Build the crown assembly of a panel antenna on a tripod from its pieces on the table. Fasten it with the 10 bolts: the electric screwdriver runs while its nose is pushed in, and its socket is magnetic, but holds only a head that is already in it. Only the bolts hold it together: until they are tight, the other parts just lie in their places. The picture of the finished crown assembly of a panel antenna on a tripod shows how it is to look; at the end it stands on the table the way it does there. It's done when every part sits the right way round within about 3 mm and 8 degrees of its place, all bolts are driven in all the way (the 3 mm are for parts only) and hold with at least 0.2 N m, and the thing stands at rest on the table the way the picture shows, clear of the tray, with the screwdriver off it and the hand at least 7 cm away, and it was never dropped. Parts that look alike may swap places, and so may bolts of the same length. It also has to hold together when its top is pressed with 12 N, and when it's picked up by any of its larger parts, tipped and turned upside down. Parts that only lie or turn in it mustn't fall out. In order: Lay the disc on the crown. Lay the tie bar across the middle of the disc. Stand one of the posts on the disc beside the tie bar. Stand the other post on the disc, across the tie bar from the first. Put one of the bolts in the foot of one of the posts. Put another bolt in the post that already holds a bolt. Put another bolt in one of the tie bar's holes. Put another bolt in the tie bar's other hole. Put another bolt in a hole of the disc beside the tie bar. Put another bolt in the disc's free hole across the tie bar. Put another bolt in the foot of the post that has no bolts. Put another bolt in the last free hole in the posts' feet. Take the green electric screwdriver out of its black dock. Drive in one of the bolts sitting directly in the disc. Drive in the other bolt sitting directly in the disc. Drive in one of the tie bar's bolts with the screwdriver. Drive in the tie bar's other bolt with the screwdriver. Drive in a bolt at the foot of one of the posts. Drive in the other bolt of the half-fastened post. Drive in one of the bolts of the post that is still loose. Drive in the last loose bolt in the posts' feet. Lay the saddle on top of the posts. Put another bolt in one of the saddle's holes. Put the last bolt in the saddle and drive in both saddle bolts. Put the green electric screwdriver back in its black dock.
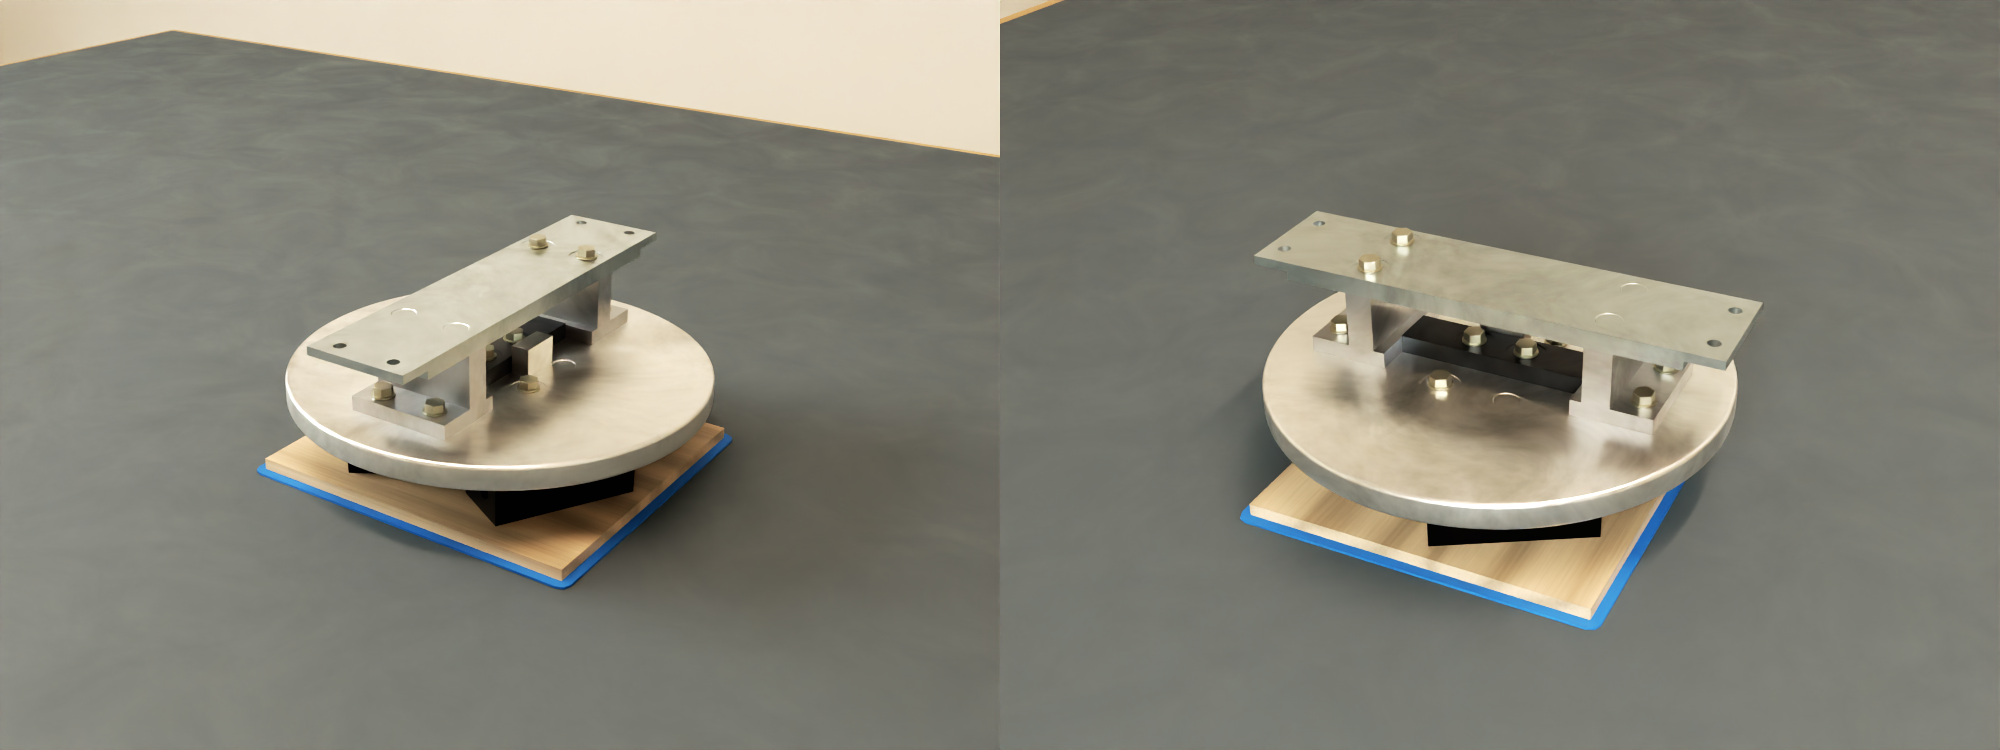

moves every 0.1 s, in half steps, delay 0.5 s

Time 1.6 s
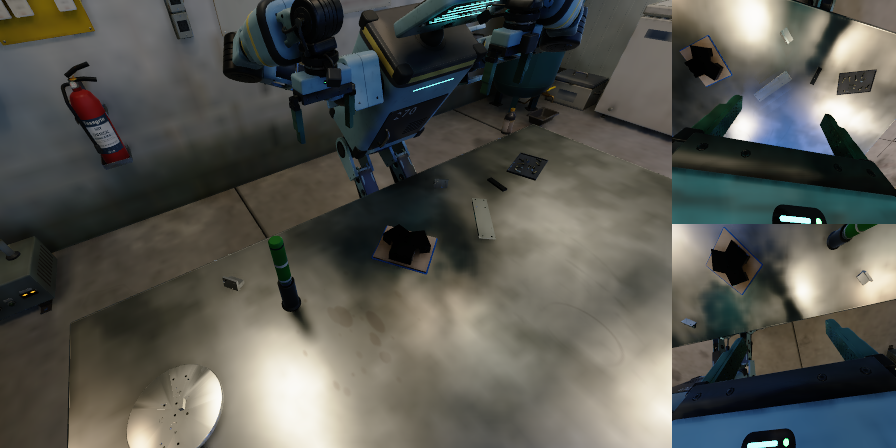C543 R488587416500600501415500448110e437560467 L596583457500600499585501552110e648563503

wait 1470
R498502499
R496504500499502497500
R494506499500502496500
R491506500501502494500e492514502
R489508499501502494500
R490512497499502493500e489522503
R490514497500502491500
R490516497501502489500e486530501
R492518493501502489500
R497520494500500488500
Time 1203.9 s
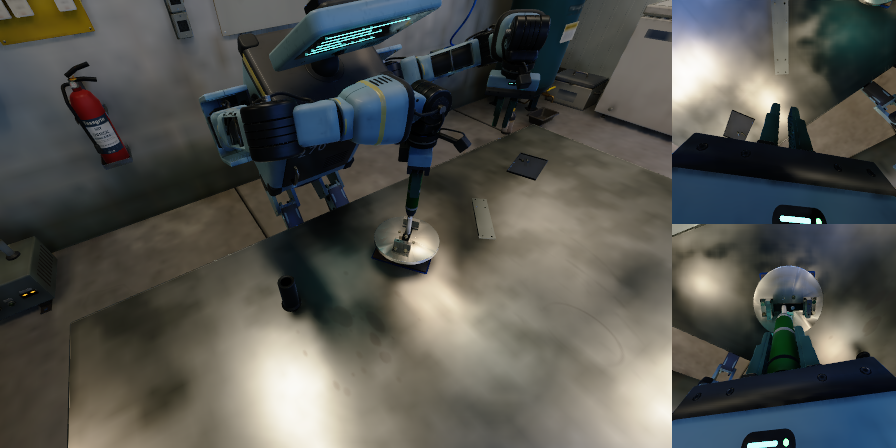C543 R539624409498600500479500402029e467566380 L602608457501600500409500542013e613579529

hold
hold
hold
hold
hold
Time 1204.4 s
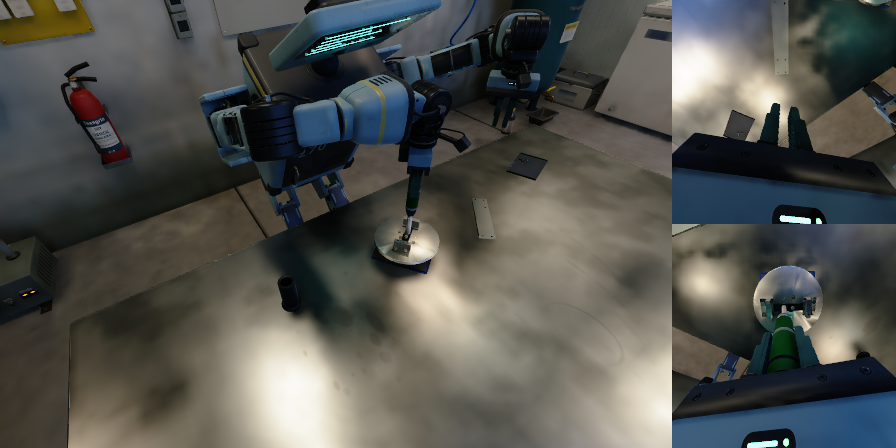C543 R539624409498600500479500402029e467566380 L602608457500600500409500542013e613579529

hold
hold
hold
hold
hold
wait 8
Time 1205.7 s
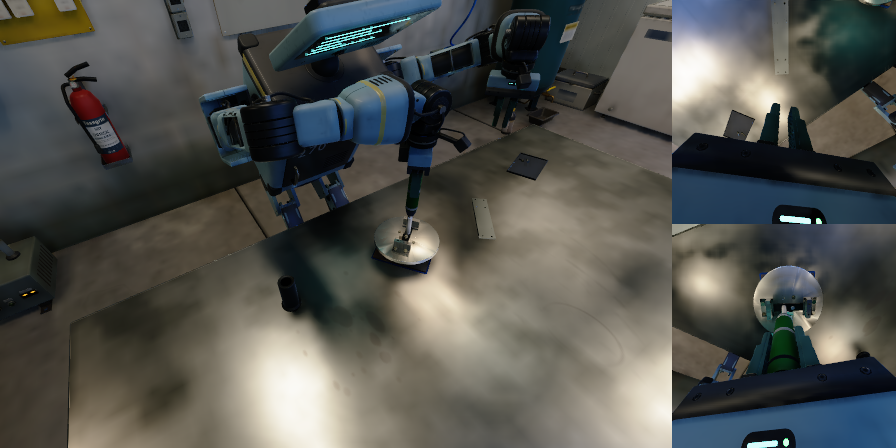C543 R539624409498600500479500402029e467566380 L602608457500600500409500542013e613579529

hold
hold
hold
hold
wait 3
R500506500
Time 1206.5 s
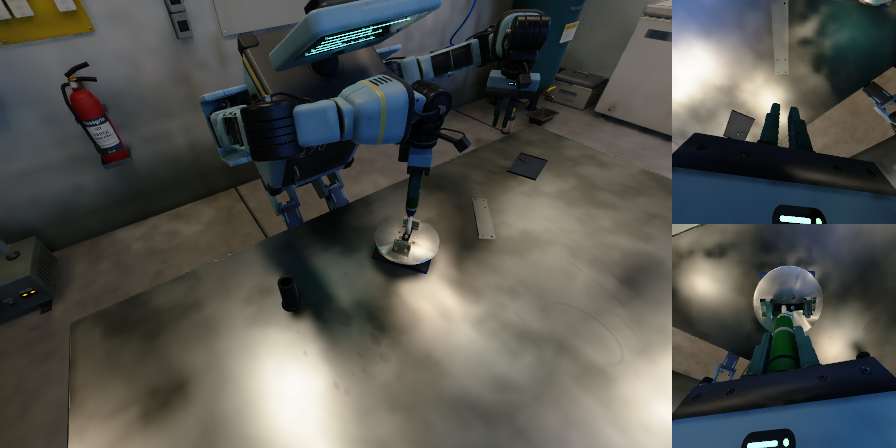C543 R539624409498600500479500402029e467566380 L602608457500600500409500542013e613579529

R500500500
R500492500
R501482498
R499474494
R496468489
R492478484
R493490482
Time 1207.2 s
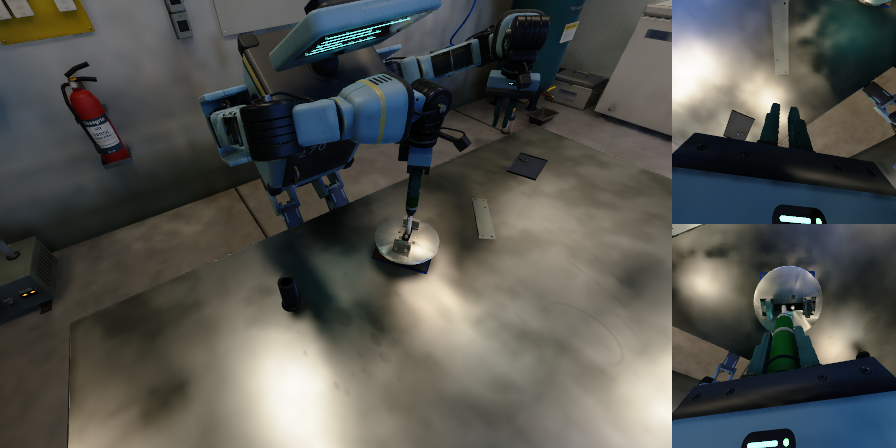C543 R538624409498600500479500402029e467566380 L602608457500600500409500542013e613579529

R495500484
R495508486
R496510492
R498508499
R500508500
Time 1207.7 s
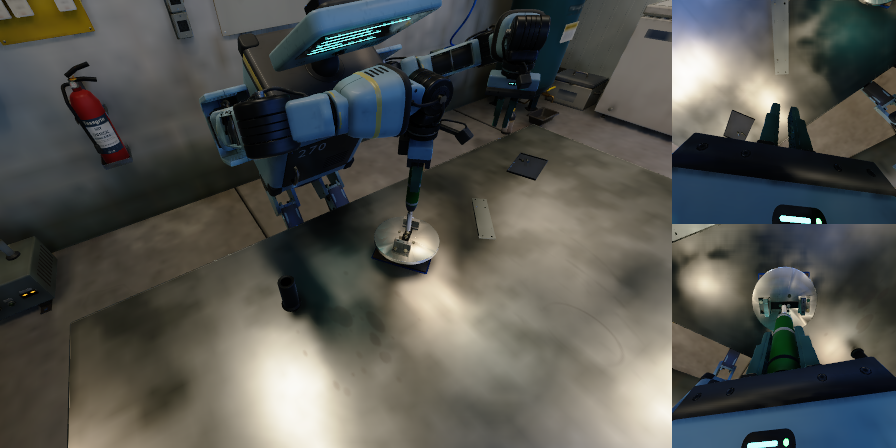C543 R537618406499600500479500402029e465564380 L602608457500600500409500542013e613579529

R499508502e500498503
R499508502
R500504503
R502502501
R500504500
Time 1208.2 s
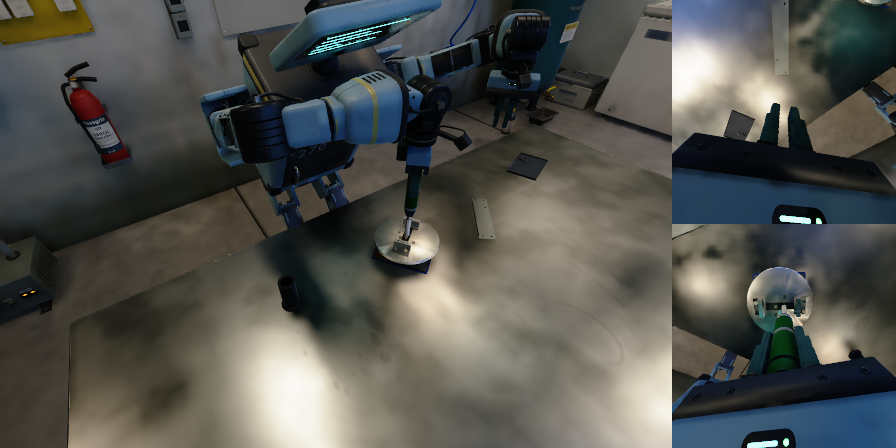C543 R537620404499600500479500402029e464566378 L602608457500600500409500542013e613579529

hold
hold
R501504498
hold
R501506498
